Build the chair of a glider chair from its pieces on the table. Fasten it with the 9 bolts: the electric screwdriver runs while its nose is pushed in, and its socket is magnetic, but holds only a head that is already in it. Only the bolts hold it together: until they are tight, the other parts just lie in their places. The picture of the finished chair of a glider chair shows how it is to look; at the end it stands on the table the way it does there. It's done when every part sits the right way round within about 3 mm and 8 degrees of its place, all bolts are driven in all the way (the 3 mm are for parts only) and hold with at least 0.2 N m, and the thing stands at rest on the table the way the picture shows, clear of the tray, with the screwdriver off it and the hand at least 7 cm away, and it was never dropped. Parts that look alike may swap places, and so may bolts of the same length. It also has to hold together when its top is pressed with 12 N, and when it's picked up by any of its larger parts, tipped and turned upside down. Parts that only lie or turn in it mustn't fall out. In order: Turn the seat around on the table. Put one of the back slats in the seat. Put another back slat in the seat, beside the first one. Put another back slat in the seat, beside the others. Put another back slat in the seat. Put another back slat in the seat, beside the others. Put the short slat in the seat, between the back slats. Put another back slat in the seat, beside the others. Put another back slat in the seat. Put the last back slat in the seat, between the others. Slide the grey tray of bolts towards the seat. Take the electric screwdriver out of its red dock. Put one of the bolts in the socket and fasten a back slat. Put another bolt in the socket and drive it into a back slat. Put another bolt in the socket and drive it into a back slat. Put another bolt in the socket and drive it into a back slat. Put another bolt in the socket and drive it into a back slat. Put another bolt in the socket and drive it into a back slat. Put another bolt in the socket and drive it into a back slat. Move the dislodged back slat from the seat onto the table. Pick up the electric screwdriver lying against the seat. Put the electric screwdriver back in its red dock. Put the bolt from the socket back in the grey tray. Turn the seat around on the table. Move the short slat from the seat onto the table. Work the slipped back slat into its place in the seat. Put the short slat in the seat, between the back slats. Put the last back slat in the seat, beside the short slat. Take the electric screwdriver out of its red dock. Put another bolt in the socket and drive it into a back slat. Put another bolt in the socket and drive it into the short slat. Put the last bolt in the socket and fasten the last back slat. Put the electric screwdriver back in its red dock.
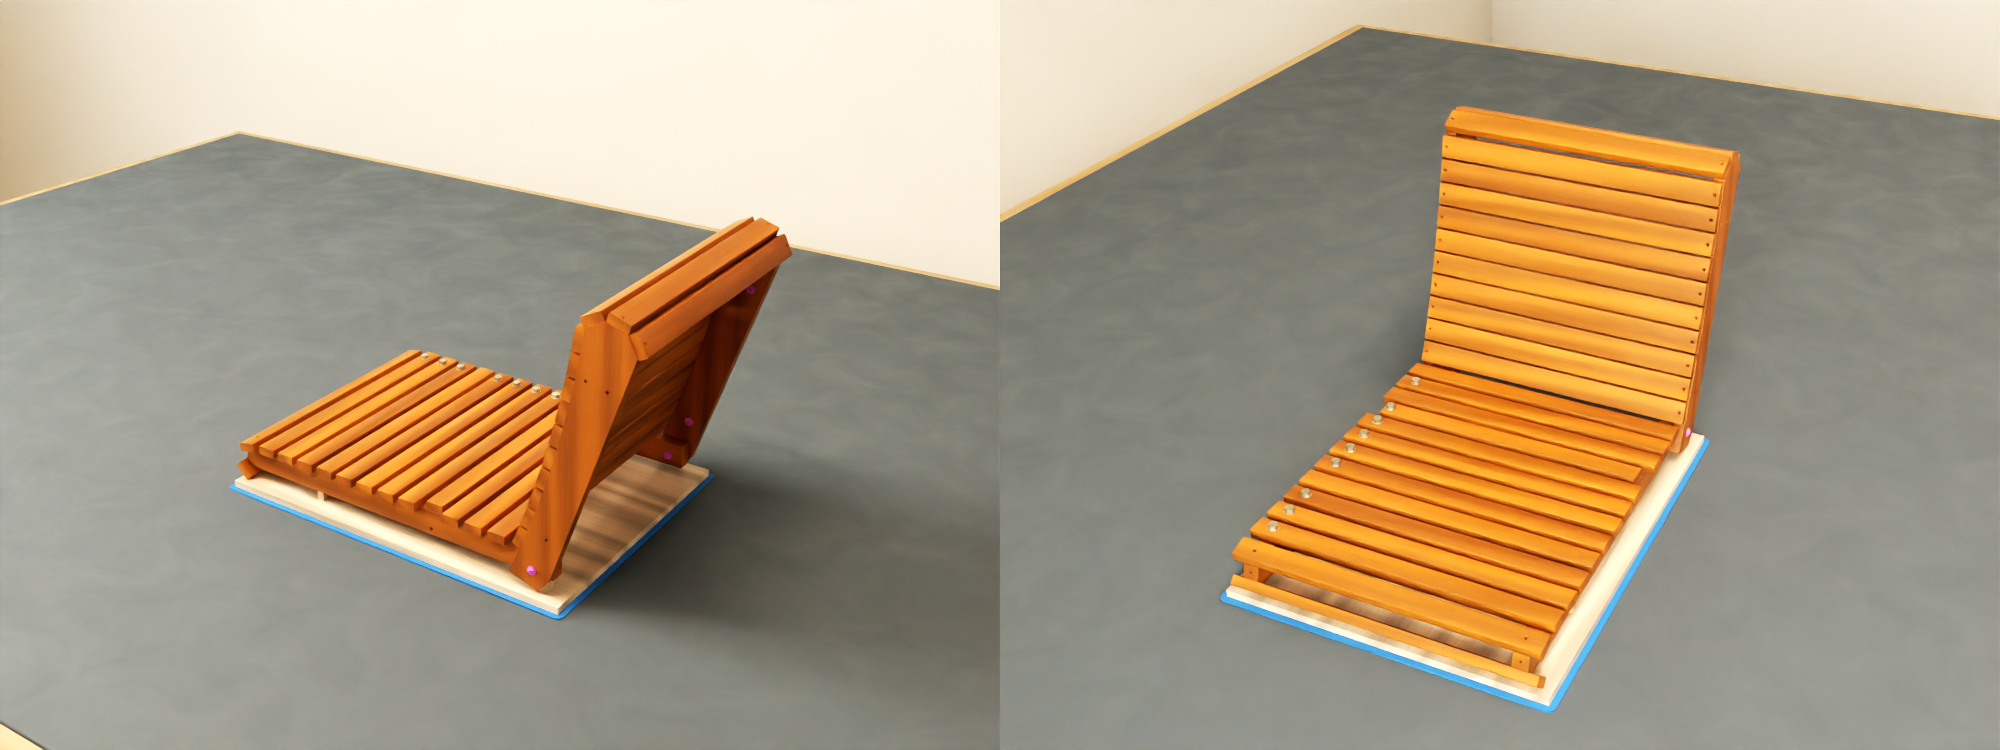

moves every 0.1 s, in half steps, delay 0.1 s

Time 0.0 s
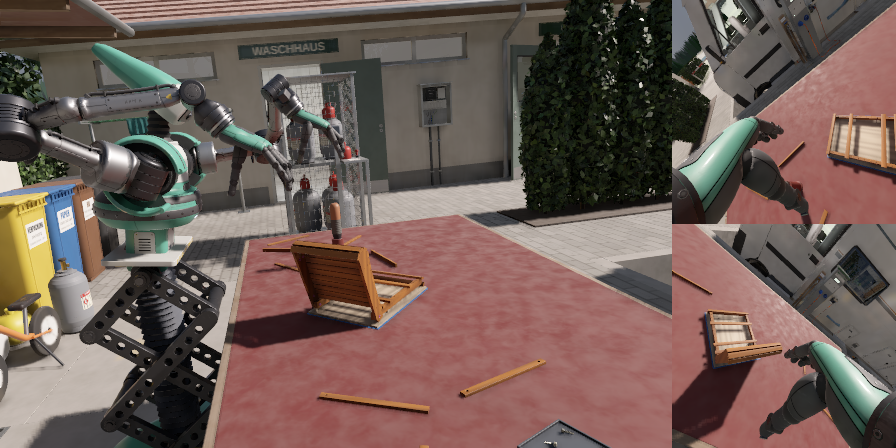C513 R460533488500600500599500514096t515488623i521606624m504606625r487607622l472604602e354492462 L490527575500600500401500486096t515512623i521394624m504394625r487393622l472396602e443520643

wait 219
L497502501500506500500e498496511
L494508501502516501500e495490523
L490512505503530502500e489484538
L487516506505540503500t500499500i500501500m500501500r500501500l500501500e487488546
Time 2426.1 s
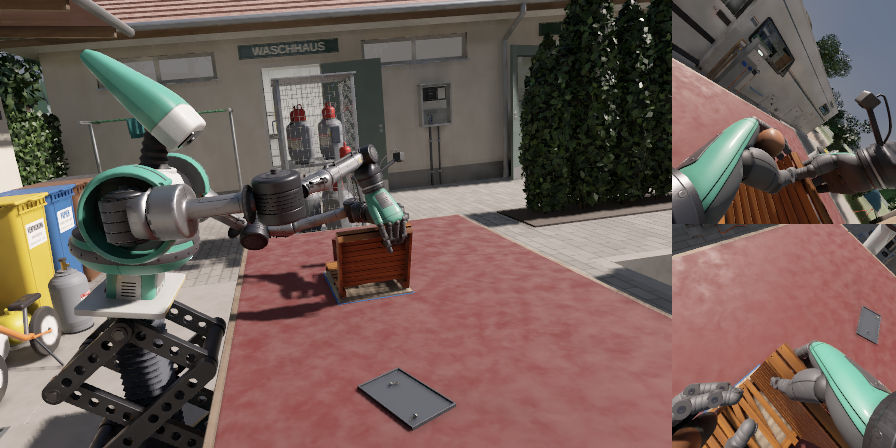C513 R532580538498589546548541423000t526547624i518569622m503554628r488552619l472603603e472535466 L535569554497500400400501503020t515472625i521437626m504438626r487437621l472435609e429585611

Rm503477487
hold
hold
hold
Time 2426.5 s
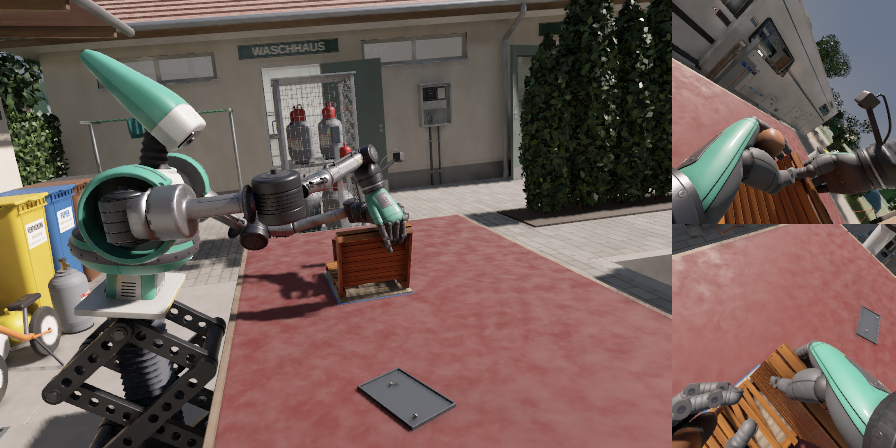C513 R532580538498589546548541423000t527548623i518568622m503554628r488552619l472603603e472535466 L535569554497500400400501503020t515472625i521437626m504438626r487437621l472435609e429585611

hold
Rt501539474
hold
hold
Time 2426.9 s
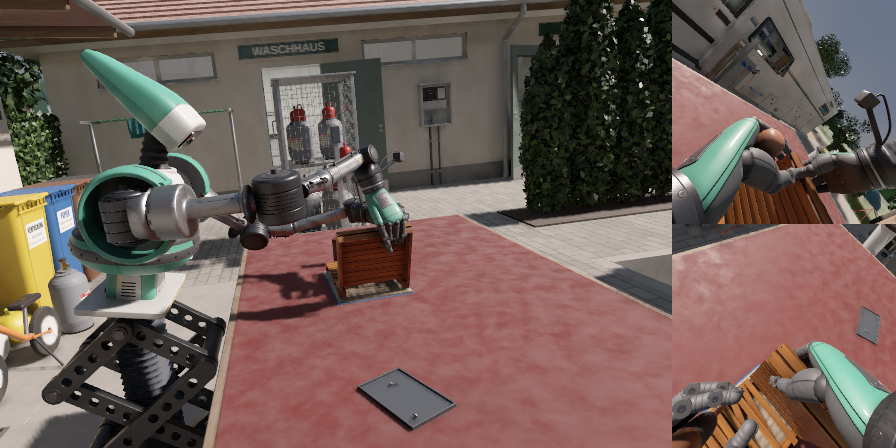C513 R532580538498589546548541423000t528548623i518568622m503554628r488552619l472603603e472535466 L535569554497500400400501503021t515473625i521437626m504438626r487437621l472435609e429585611

hold
hold
hold
hold
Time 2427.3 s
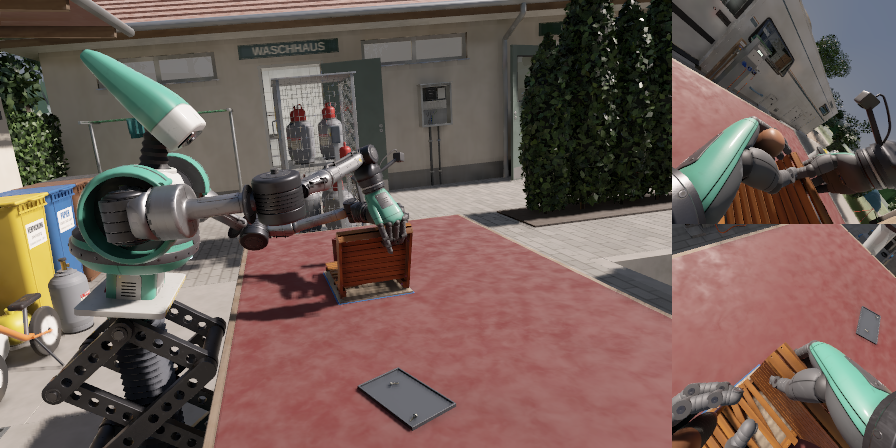C513 R532580538498589546548541423000t528548623i518568622m503554628r488552619l472603603e472535466 L535569554497500400400501503020t515472625i521437626m504438626r487437621l472435609e429585611

hold
hold
Rt500539475i501489499m503476486
Rt494540474i502487498m502480490
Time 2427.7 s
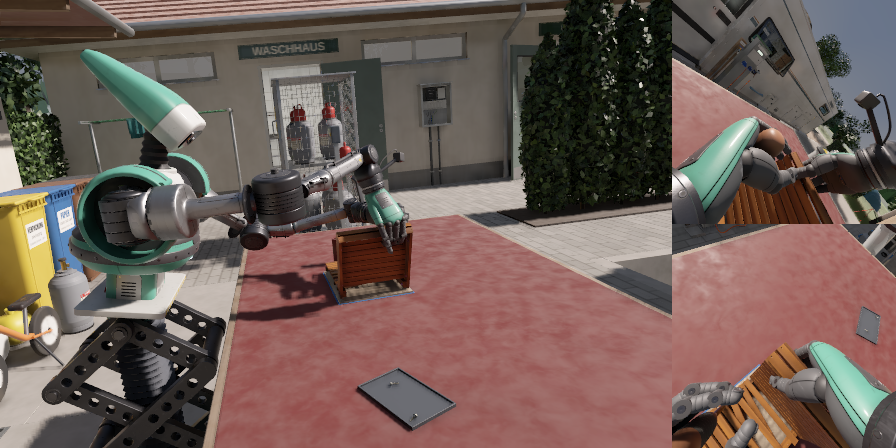C513 R532580538498589546548541422000t528548623i518568622m503554628r488552619l472603603e472535466 L535569554497500400400501503023t515475625i521437626m504438626r487437621l472435609e429585611

hold
Ri502485497
Rm502479489
hold
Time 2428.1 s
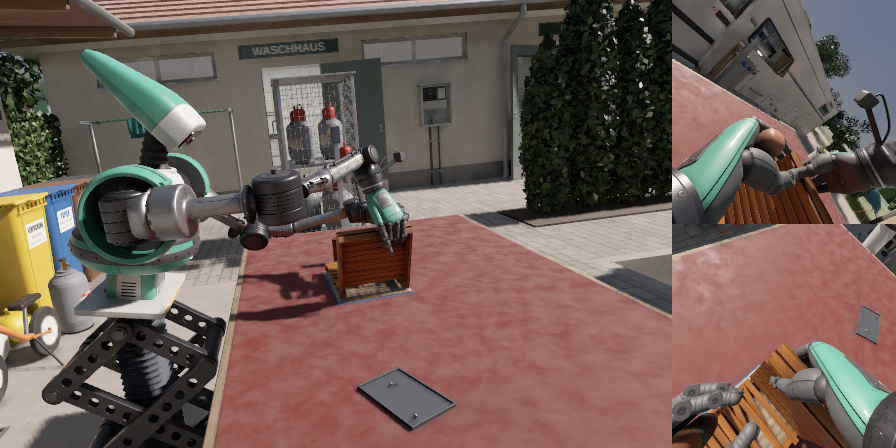C513 R532580538499589546548541422000t527548624i519568623m504554628r488552619l472603603e472535466 L535569554497500400400502503023t515475625i521437626m504438626r487437621l472435609e429585611

Rt496540474i501487498
hold
hold
hold
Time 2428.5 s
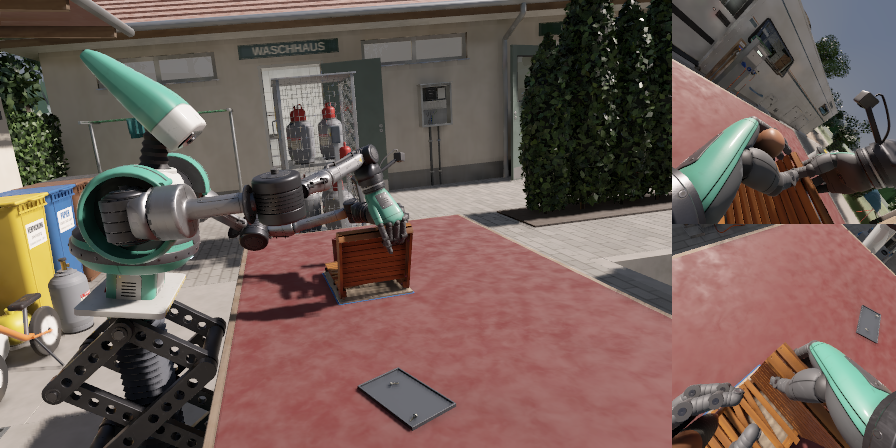C513 R532580538499589547547542422000t527548624i519569623m503555628r488552620l472603603e472535466 L535569554497500400400502503024t516477625i521437626m504438626r487437621l472435609e429585611

Rt497540474
hold
Ri501486497
hold
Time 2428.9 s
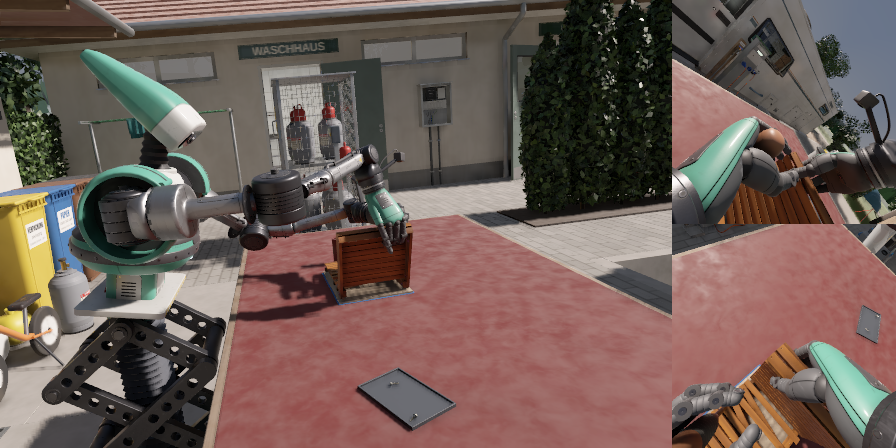C513 R532580538499589547548542422000t527548624i519569623m503554628r488552620l472603603e472535466 L535569554497500400400501503025t515477625i521437626m504438626r487437621l471436609e429585611

hold
Rt498540474
hold
hold
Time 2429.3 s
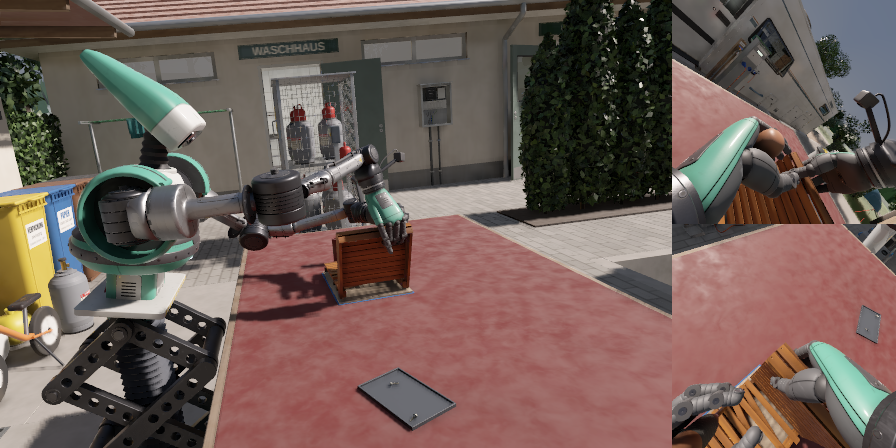C513 R532580538499589546548542422000t526548624i519568622m503555628r488552620l472603603e472535466 L535569554497500400400502503027t515480625i521437626m504438625r487437621l471436609e429585611

Ri501488498
Rt499540473
hold
hold
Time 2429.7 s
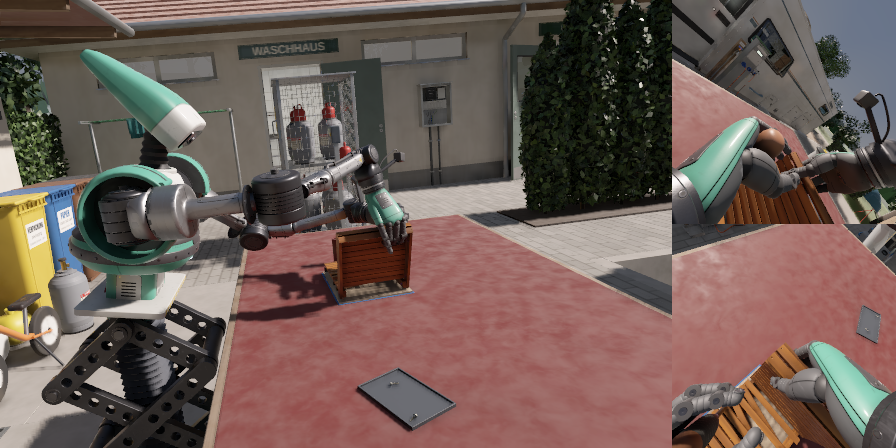C513 R532580539499588547548542422000t526548624i519568622m503555628r488552620l472603603e472535466 L535569554497500400400502503029t516481625i521437626m504438625r487437621l471436609e429585611

hold
hold
Rt500540473 L495502482
L497506483
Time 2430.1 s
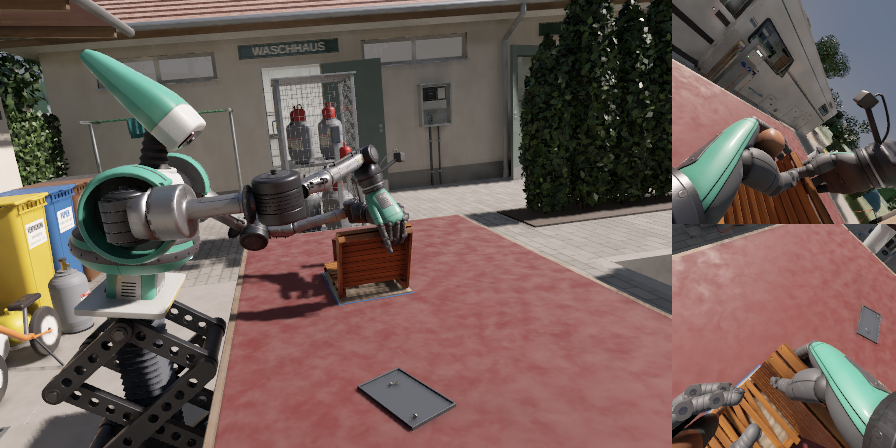C513 R532580539499588547548542423000t526548624i519568622m503555628r488552620l472603603e472535466 L535569554497500400400502503025t516477625i521437626m504438625r487437621l471436609e429585611

L497510483
L495512485
L495512485
L495514485
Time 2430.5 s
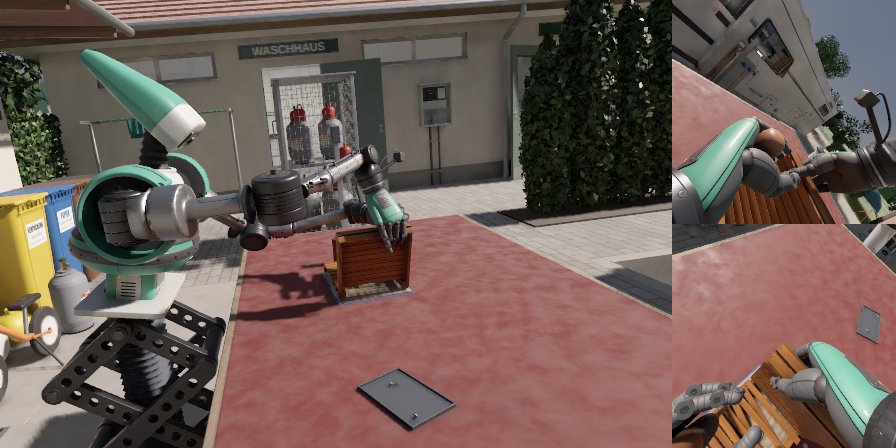C513 R532580538499588547548542423000t526548624i519568622m503555628r488552620l472603603e472536466 L534570554497500400400502503027t516480625i521437626m504438625r487437621l472435609e429585610

Rr500500501 L495516485
Rt501540473 L495516485
Rr500501501 L495516482
Rr500503501 L493514481
